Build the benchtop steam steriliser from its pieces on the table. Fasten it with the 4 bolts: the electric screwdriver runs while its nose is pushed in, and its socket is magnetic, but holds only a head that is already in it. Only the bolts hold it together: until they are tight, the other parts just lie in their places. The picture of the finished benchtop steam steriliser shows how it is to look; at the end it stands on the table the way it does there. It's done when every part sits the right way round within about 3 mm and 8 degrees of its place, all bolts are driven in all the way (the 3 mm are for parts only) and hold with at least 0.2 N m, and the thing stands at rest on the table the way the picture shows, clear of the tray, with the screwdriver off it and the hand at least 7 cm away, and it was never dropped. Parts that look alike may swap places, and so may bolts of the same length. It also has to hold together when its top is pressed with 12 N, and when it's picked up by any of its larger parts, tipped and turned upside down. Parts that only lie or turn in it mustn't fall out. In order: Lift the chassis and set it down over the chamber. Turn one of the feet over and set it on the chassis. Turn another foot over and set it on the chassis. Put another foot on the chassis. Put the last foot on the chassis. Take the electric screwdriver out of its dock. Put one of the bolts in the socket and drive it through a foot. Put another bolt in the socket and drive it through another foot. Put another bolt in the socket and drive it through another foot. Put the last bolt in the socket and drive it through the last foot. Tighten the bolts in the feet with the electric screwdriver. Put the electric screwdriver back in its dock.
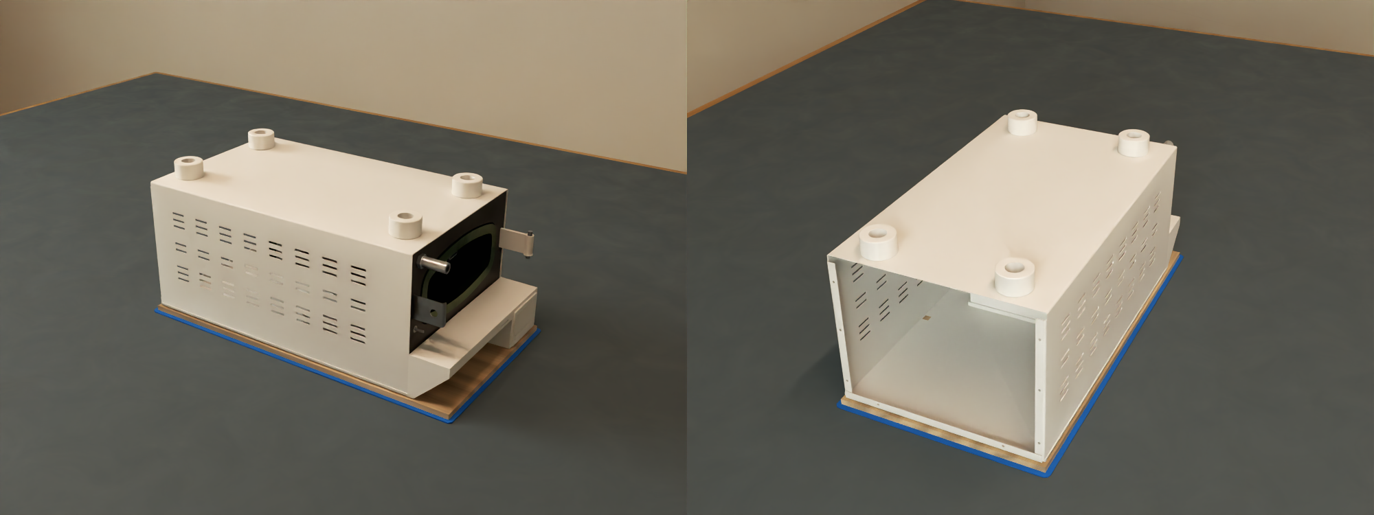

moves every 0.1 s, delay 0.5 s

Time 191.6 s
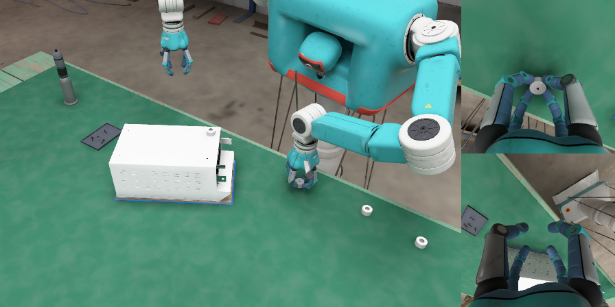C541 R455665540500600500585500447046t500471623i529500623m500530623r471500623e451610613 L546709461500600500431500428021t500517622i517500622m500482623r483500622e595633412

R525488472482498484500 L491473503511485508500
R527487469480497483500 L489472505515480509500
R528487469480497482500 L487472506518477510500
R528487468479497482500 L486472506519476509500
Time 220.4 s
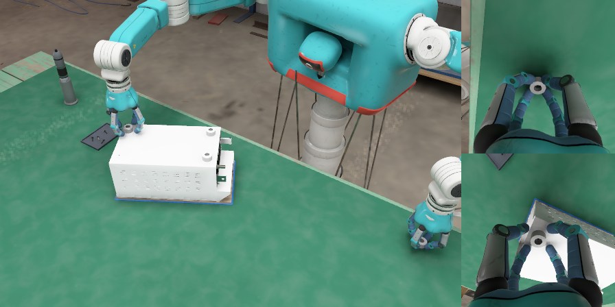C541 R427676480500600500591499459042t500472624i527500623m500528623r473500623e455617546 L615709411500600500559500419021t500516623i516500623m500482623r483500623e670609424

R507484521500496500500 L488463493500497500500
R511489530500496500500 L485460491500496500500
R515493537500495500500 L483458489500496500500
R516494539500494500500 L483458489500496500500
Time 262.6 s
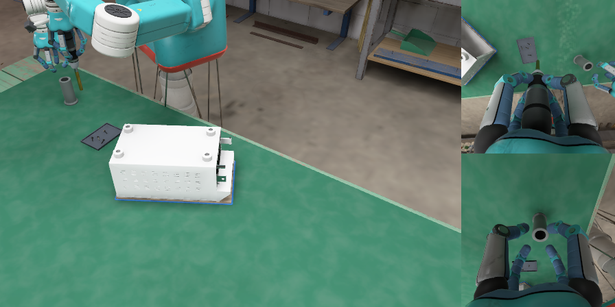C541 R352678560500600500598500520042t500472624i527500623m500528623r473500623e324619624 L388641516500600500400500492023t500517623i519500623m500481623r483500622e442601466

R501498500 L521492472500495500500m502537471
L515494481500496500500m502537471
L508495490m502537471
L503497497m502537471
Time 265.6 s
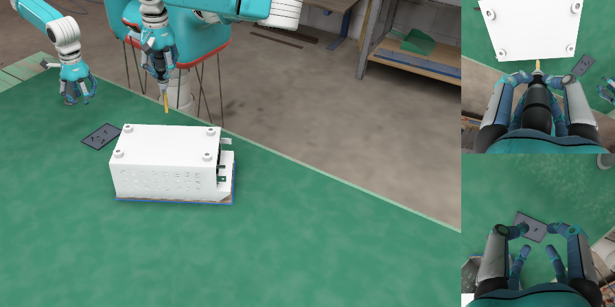C541 R388680518500600500574500567042t500472624i527500623m500528623r473500623e339620570 L461635484500600500426500433023t500517623i519500623m500481622r483500622e533594492

R489498507500505500500 L485498495499505500500t501474483m503536472 B498523516
R490498507500505500500 L486497495499504500500t501474483m503536472
R490498505500504500500 L487497496500503500500t501474483m503536472
R493499503 L491498497500502500500t501474482m503536471
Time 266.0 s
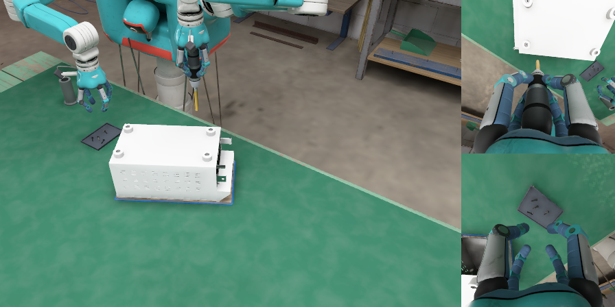C541 R398680511500600500566500575042t500472624i527500623m500528623r473500623e342620557 L474636486500600501434501425022t500517623i519500623m500482622r483500622e543594504

R497498502500501500500 L496498499t501474482m503536471
R499498503 L499498501500501500500t501474482m503536471
L499497501m503536471
R499499501500501500500 L498498500m503536471
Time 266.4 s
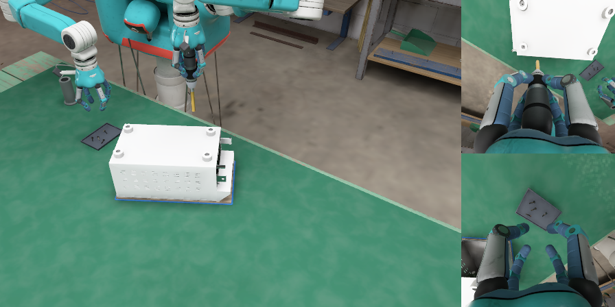C541 R395680513500600500570500572042t500472624i527500623m500528623r473500623e338620557 L470635485500600500430500428022t500517623i519500623m500482622r483500622e540596501

R499499501 L498498500m503536471
L499498501500501500500t501474483m503536472
L501498501500500500500t501474483m503536472 B500500500
Rt500497501i505500502m500503501r495500501 L501498501t501474482m503536471
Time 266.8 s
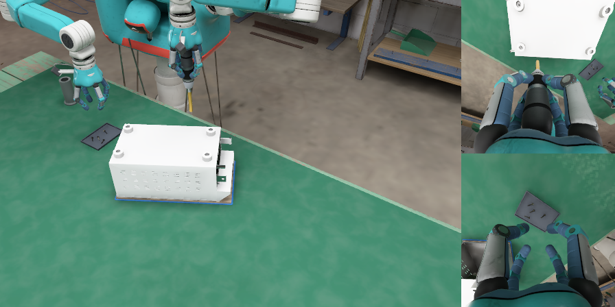C541 R395680514500600500570500572042t500472624i527500623m500528623r473500623e337620558 L470635485500600500430501429022t500517623i519500623m500482622r483500622e539597501

Rt500486503i519500504m500514503r480500503 Lt501474482m503536471
R499499500t500472503i541500500m500530503r453500498 L498498500t501474482m503536471
R498499500500501500500t500464500i558500488m500539500r444500489 Lt501474483m503536472
R499498501t500469497i551500482m500533497r457500487 L499497501t501474483m503536472
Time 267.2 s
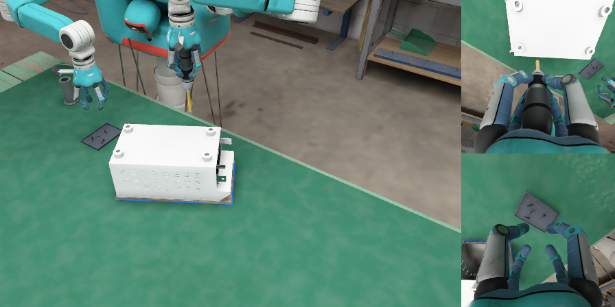C541 R395680514500600500570500571042t500472624i527500623m500528623r473500623e337620558 L470636485501600501430501428022t500517623i519500623m500482622r483500622e539597501

Rt500480496m500519496r476500488 Lt501474483m503536472
Rt500491497i514500490r488500492 L501498502t501474482m503536472
R501499501r493500495 L501498501t501473482m503536472
R501499500t500500499 L502498501t501474482m503536472
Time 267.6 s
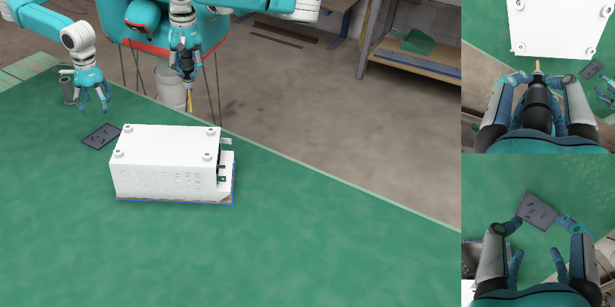C541 R394680514500600500571500571107t500440627i574500622m500560627r425500621e337620557 L469636484501600501430501428022t500517623i519500623m500482622r483500622e539597501

R501498500500499500500r497500498 Lt501474483i463501472m503536472
R501498501r497500498 Lt501474483i463501472m503536472
Rr497500498 L501498501t501474483i463501472m503536472
R501499501500499500500t500506501m500495500 Li463501472m503536472
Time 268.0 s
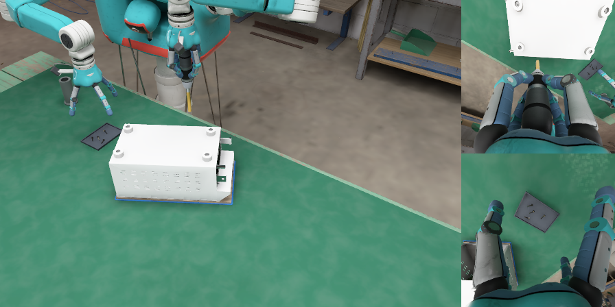C541 R394680514500600500571500571126t500427623i596500609m500572624r409500612e337620558 L469636484500600501430501428022t500517623i519500623m500482622r483500622e538597500

R501500501500494500500t500513501m500488500 Li463501472m503536472
R501501501500488500500t500512500 Li463501472m503536472
R501503502500479500500t500509499m500490499 Li463501472m503536472
R501504502500472500500t500506499m500490499 Li463501472m503536472
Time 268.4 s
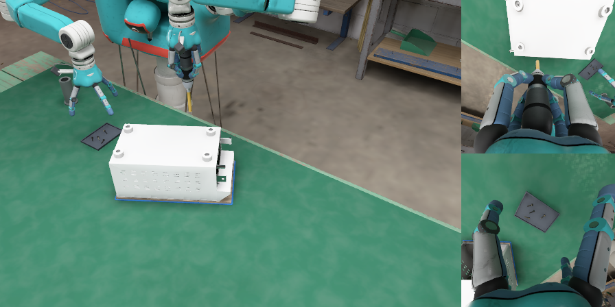C541 R394680514500600500570500571126t500428623i596500608m500572624r404500608e337620558 L470636485500600501430501429022t500517623i519500623m500482622r483500622e539597500

R501505502500468500500t500505500m500489500 Li463501472m503536472
R501505502499467500500t500505500m500488500 Li463501472m503536472
R501505502499466500500t500506500m500488499 Li463501472m503536472r534501474
R500505502500466500500t500507500m500488496 Li463501472m503536472r534501474
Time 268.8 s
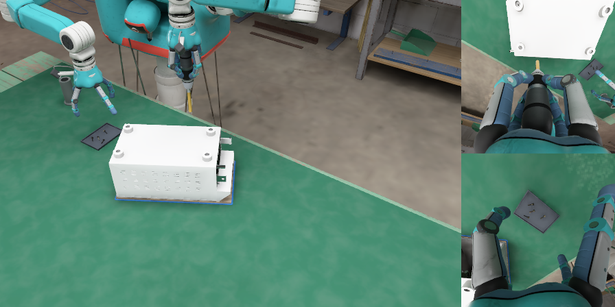C541 R395681514500600500556500583106t500441623i596500608m500560624r403500608e337620558 L470636485500600501430501429022t500517623i519500623m500482622r483500622e539597500

R500506502500466500500t500508500m500488492 Li463501472m503536472r534501474
R501506503500466500500t500508500m500487489 Li463501472m503536472r534501474
R501506503500466500500t500508498m500489492 Li463501472m503536472r534501474
R501505502500466500500t500508495m500489495 Li463501472m503536472r534501474
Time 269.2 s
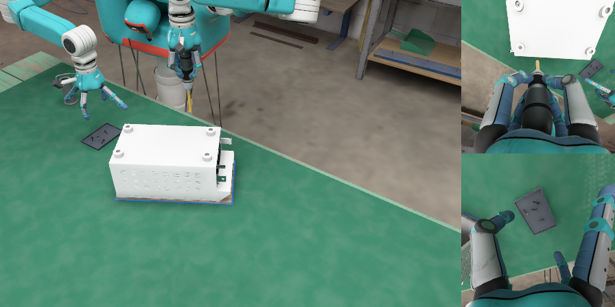C541 R395685514500600500503500600083t500448623i596500608m500545623r404500608e337622558 L470636485500600501430501429022t500517623i519500623m500482622r483500622e539597500

R501505502500466500500t500510491m500490498 Li463501472m503536472r534501474
R501506502500466500500t500511490m500487499 Lt501473482i463501471m503536472r534501473
R501506502500466500500t500511493m500488500 Lt501473482i463501471m503536472r534501473
R501505502499466500500t500508496m500488500 Lt501474483i463501472m503536472r534501474
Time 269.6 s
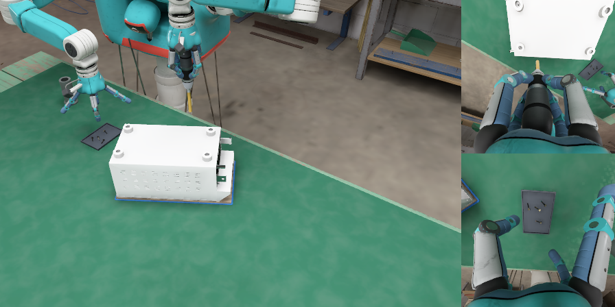C541 R395688515500600500460500591060t500457623i596500608m500531613r404500608e338623558 L470636485500600501430501429022t500517623i519500623m500482622r483500622e539597500

R501505502499466500500t500506499m500495500 Lt501474482i463501471m503536472r534501474
R500506502500466500500t500505500m500495500 Lt501474482i463501471m503536472r534501474
R500506502500466500500t500505500 Lt501474482i463501471m503536472r534501474
R501505502500466500500t500510500 Lt501474482i463501471m503536472r534501474
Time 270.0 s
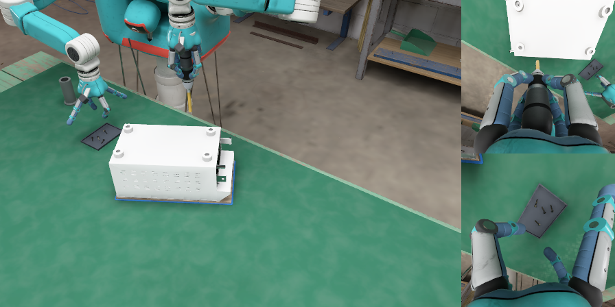C541 R396691516500600501420500560034t500470612i596500608m500518611r404500608e338624558 L470636485500600501430501429022t500517623i519500623m500482622r483500622e539597500

R501505502500466500500t500513500 Lt501474482i463501471m503536472r534501474
R501506502500466500500t500504497i499500501m500492495r501500501 Lt501474482i462501471m503536472r534501474
R501506502500466500500t500508493i497500503m500484487r503500503 Lt501474482i462501471m503536472r534501474
R501506502500467500500t500511490i494500505m500480481r506500505 Lt501474482i462501471m503536472r534501474
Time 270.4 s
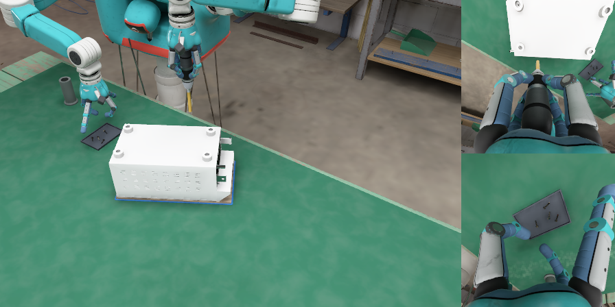C541 R396695516500600500400500506019t500478611i596500608m500511612r404500608e338625558 L470636485500600501430501429022t500517623i519500623m500482622r483500622e539597500

R501507502500470500500t500509493i493500505m500487488r507500505 Lt501474482i462501471m503536472r534501474
R501508502500475500500t500505497i494500505m500493495r506500505 Lt501474482i462501471m503536472r534501474
R501507501500484500500t500504498i495500504m500494496r505500504 Lt501474482i462501471m503536472r534501474
R500505501500492500500t500503499i494500504m500496497r506500504 Lt501474482i462501471m503536472r534501474
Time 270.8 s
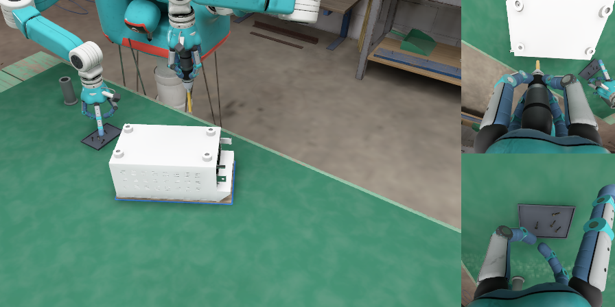C541 R396698517500600500410500456000t500489607i595500610m500501605r405500610e339625557 L470636485500600501430501429022t500517623i519500623m500482622r483500622e539597500

R500502501t500500505i506500495m500509506r494500495 Lt501474482i462501471m503536472r534501474
Ri509500492r491500492 Lt501474482i462501471m503536472r534501474
Ri510500492 Lt501474482i462501471m503536472r534501474
Lt501474482i462501471m503536472r534501474
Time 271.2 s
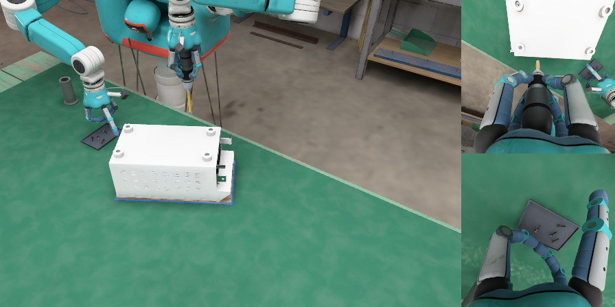C541 R396702517500600500428500430000t500491607i588500615m500500605r412500615e340627557 L470636485500600501430501429022t500517623i519500623m500482622r483500622e539597500

Rm500502501 Lt501474482i462501471m503536472r534501474
Lt501474483i462501471m503536472r534501475
R500498501 Lt501474483i462501471m503536472r534501475
Lt501474483i462501471m503536472r534501475
